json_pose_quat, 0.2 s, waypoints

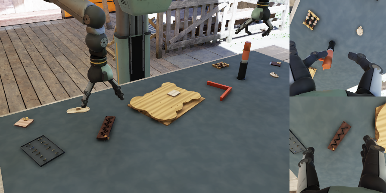R 505 -470 132, 0 0 -100, 0 100 0, 126, tips 0 -75 145, 23 74 147, 0 74 147, -23 74 147. L 458 455 230, 0 -1 -100, 77 63 0, 50, tips 0 35 132, 23 -102 129, 0 -33 133, -23 -102 129. Base. Camera 1342 -773 644, -75 44 -50, 51 86 0
{"right": {"position": [0.505, -0.470, 0.132], "rotation": [0.001, -0.001, 1.000, 0.000], "gripper": 0.126, "thumb": [0.000, -0.075, 0.145], "index": [0.023, 0.074, 0.147], "middle": [0.000, 0.074, 0.147], "ring": [-0.023, 0.074, 0.147]}, "left": {"position": [0.458, 0.455, 0.230], "rotation": [0.004, 0.428, 0.904, -0.004], "gripper": 0.050, "thumb": [0.000, 0.035, 0.132], "index": [0.023, -0.102, 0.129], "middle": [0.000, -0.033, 0.133], "ring": [-0.023, -0.102, 0.129]}, "base": [0.000, 0.000, 0.000]}

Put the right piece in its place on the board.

{"left": {"position": [0.454, 0.498, 0.207], "rotation": [0.004, 0.323, 0.946, -0.004], "gripper": 0.051, "thumb": [0.000, 0.036, 0.131], "index": [0.023, -0.102, 0.128], "middle": [0.000, -0.034, 0.133], "ring": [-0.023, -0.102, 0.128]}}
